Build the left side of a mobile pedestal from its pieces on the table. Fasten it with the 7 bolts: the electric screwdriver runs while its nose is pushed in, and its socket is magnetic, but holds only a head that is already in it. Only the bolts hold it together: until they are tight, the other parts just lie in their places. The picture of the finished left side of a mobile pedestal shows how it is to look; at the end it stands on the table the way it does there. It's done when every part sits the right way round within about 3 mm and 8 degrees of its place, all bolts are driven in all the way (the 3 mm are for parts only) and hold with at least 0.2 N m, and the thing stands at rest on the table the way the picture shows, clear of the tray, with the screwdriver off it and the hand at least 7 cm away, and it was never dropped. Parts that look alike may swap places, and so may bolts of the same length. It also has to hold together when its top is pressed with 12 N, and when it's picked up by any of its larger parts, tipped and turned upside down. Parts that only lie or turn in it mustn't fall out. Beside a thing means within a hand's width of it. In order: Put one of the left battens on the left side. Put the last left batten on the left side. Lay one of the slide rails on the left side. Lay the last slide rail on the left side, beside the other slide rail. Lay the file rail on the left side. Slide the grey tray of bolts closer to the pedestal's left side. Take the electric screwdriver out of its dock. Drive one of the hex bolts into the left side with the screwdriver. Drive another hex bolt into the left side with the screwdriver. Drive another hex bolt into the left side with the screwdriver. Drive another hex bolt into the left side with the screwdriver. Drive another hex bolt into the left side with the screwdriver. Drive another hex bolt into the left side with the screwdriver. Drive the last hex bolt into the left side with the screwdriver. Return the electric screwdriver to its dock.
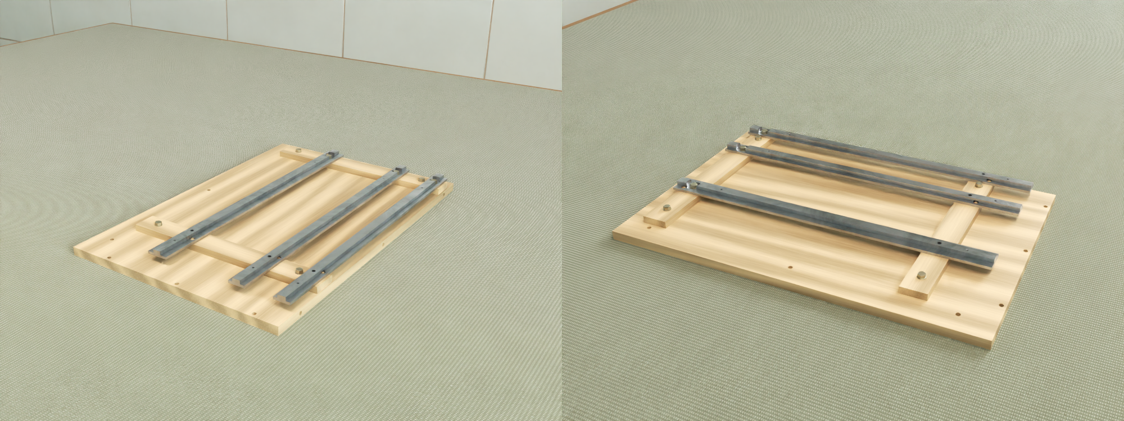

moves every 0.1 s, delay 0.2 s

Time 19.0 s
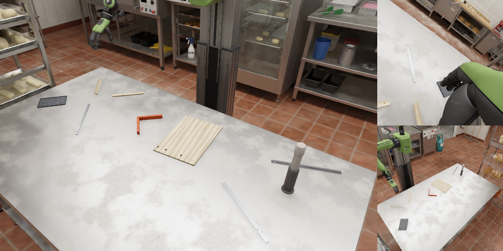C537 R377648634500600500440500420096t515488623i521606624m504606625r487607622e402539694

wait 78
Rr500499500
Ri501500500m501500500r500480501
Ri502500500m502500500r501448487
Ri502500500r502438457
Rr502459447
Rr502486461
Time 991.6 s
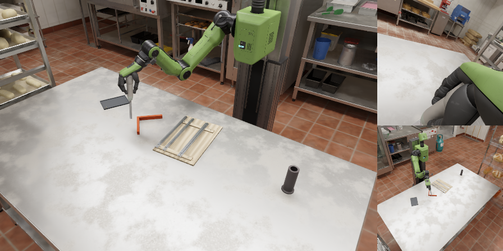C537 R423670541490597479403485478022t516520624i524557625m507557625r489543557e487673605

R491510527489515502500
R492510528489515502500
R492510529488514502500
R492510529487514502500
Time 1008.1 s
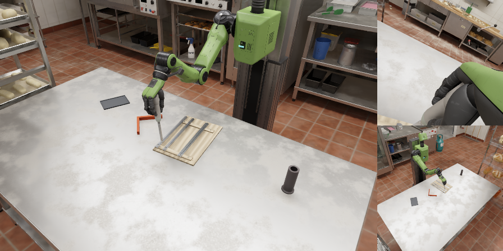C537 R464668489506599487441493420021t516520624i523557625m506557625r489543557e509662568

R531498473504482505500
R530499476504483505500
R527498480504485504500
R523498484503487503500
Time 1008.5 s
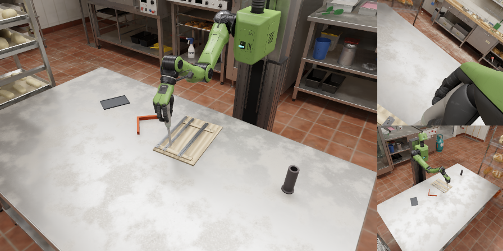C537 R476668479501600494464495407021t516520624i523557625m506557625r489543557e514655561

R518497488502490503500
R513498492501493502500
R510499495501495501500
R508501496501496501500t500520496
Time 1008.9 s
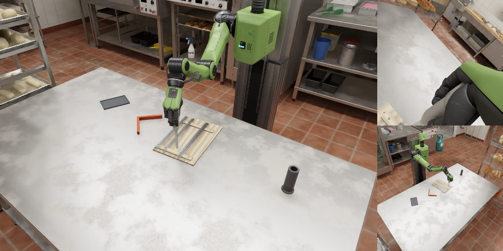C537 R483668473497600498479497402021t516520624i523557625m506557625r489543557e517651557

R507502497500497501500
R505503498500498500500
Rt500520495
R501499500
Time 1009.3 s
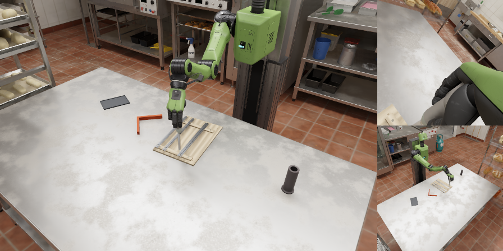C537 R486669472496600499483498401021t516520624i523557625m506557625r489543557e519650556

hold
hold
hold
hold
hold
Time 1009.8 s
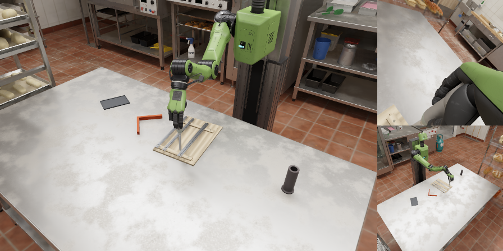C537 R486669472496600499483498401021t516520624i524557625m506557625r489543557e519650556

hold
hold
hold
hold
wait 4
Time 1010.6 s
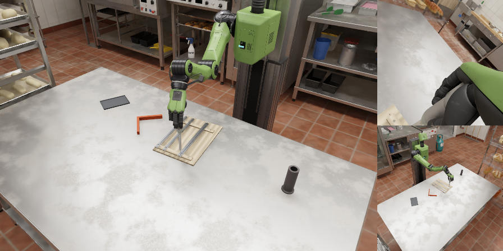C537 R486669472496600499483498401021t515520624i524557625m506557625r489543557e519650556

Rt499520496
hold
hold
Rt499520495
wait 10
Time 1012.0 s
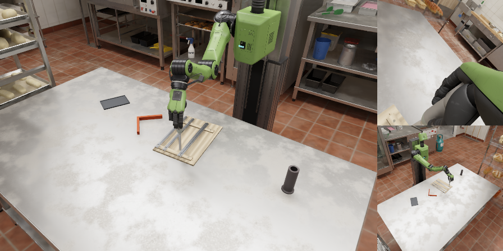C537 R486669472496600499483498401021t515520624i523557625m506557625r489543557e519650556

hold
R501502501500499500500
R501505501
R501506501
R501504500
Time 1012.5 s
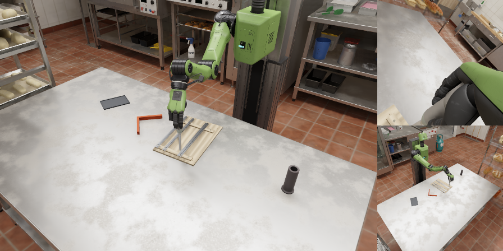C537 R487670472496600499484498401021t515520624i523557625m506557625r489543557e519651557

R501502501500499500500
R501501501
R500501501
R500502500500500500500
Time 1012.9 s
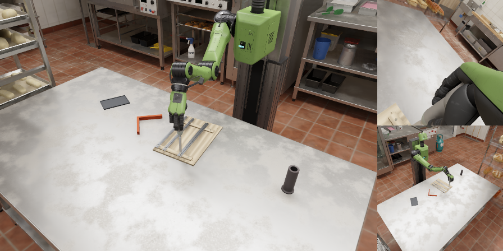C537 R487672472496600499485498401021t515520624i523557625m506557625r489543557e519652557

R500502500
hold
hold
hold
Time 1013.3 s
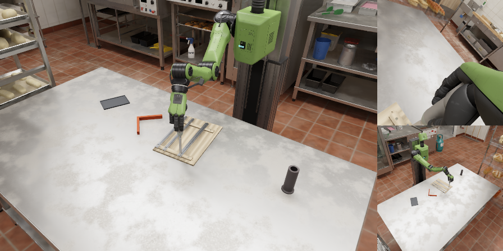C537 R487673472496600499485498401021t515520624i524557625m506557625r489543557e519653557

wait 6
R500500500
R500501501
R500502501
R500502501
R500502500
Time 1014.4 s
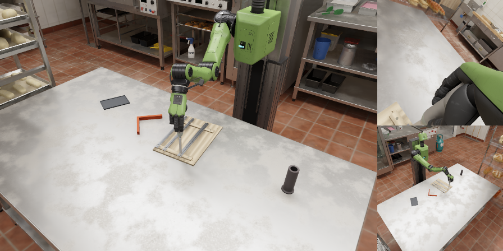C537 R487674472496600499485498401021t515521624i524557625m506557625r489543557e520653557

R500502500
R500503500
hold
R500503500
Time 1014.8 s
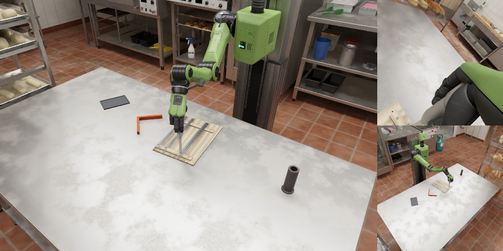C537 R487675472496600499485498401021t515520624i524557625m506557625r489544557e520653558

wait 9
Rt499518496i499493497
Rt498515497i499494498m500495498
R500504501t498512497i499495498m500496498
R500505500t498511498i499496499m500497499
R500507500t498510499
R500507500t498509499i499497499m500498499
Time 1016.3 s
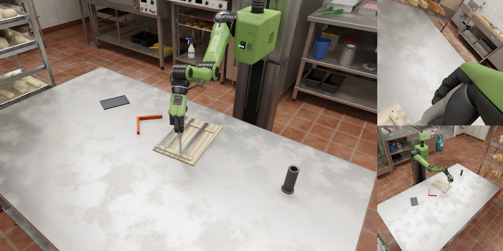C537 R487675472496600498485498401022t515520624i524557625m506557625r489544557e520654558

R500508500
R500508500t498509498
R499509501
Rt498508498
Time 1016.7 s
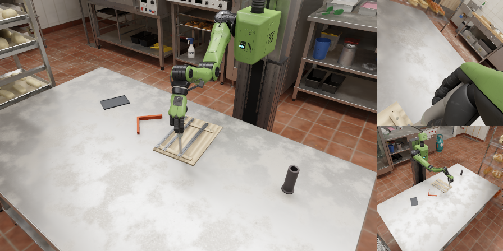C537 R487676472496600498485498401023t515519624i524557625m506557625r489544557e520654558

R499508501t498508499i499498499
Rm500499499r501499500
hold
R499508501
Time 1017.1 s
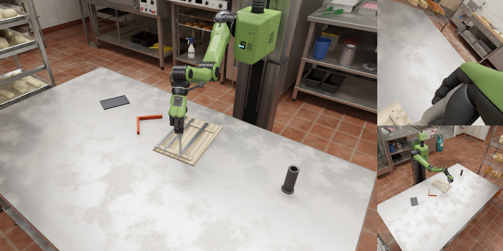C537 R487676472496600498484498401023t515519624i523557625m506557625r489543557e520654558

hold
Rm500498500
R500508500
hold
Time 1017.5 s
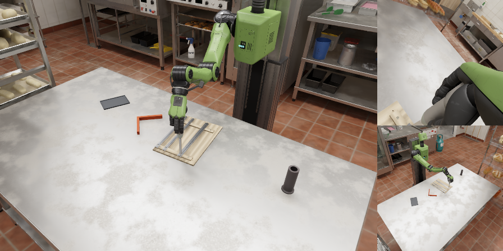C537 R487676472496600498485498401023t515519624i523558625m506558625r489543557e520654558

R501508500
hold
R501508500501499500500
R500508500
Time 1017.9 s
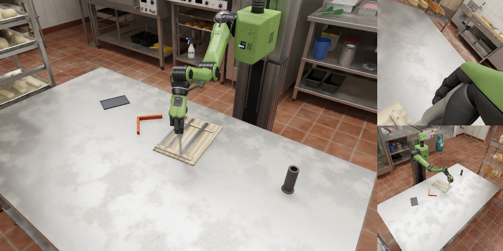C537 R487676472496600498485497401023t515519624i523558625m506558625r489543557e520654558

hold
hold
R499508501
hold
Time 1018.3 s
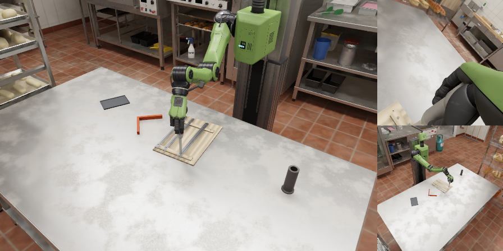C537 R487676472495600498485498401023t515519624i523558625m506558625r489543557e520654558

hold
Rm500498499
hold
hold
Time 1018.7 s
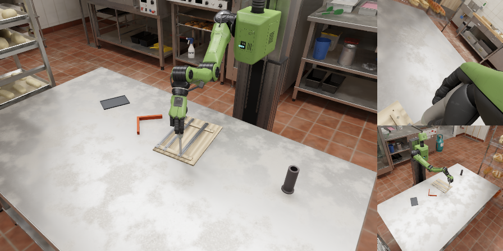C537 R487677472495600498485498401023t515519624i523558625m506558625r489543557e520654558

R500508500
hold
hold
R499508501t499508499
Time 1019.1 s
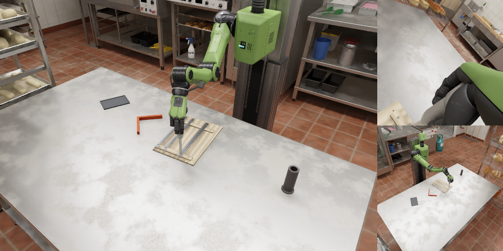C537 R487677472495600498485498401023t515519624i523558625m506558625r489543557e520654558

hold
hold
R500508500
R499508500
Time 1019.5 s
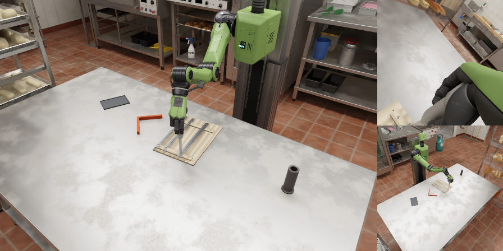C537 R487677472495600498485498401023t515519624i523558625m506558625r489543557e520655558

hold
R499508500
hold
hold
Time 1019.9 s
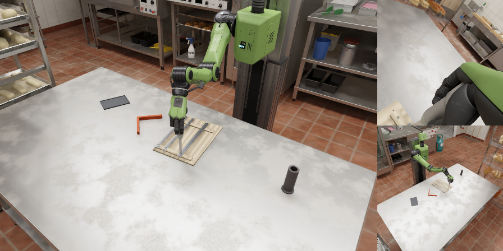C537 R487677472495600498485498401023t514519624i523558625m506558625r489544557e520654558

R499508500501501499500t501507499
R499509500
hold
R500509501t501508499
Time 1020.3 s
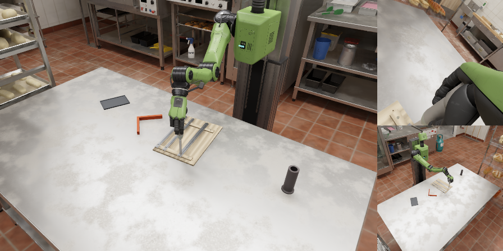C537 R487677472495600498485497401024t514519624i523558625m506558625r490543557e520654558

hold
hold
R500510501
hold
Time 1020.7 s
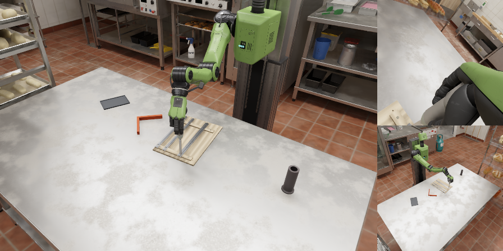C537 R487677472495600498485497401024t514519624i523558625m506558625r490543557e520654558

Rt501508499
hold
hold
R501511501
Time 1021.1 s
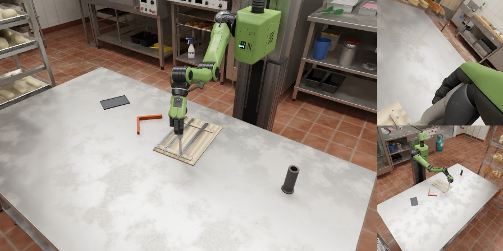C537 R487677472495600498485497401024t515519624i523558625m506558625r490543557e520654558

hold
hold
R500511500
hold
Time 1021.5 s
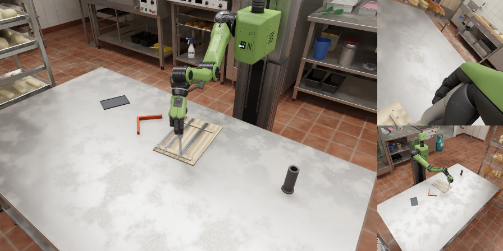C537 R487677472495600498485497401024t515519624i523558625m506558625r490543557e520655558

hold
Rt501508499
hold
hold
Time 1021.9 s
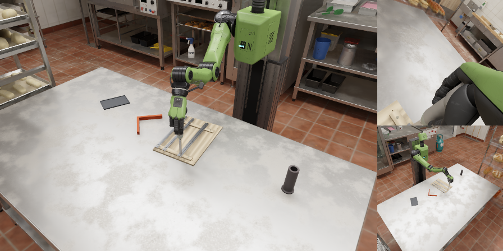C537 R487677472495600498485497401024t515519624i523558625m506558625r490543557e520654558

hold
Rt502508499
hold
Rm500497498
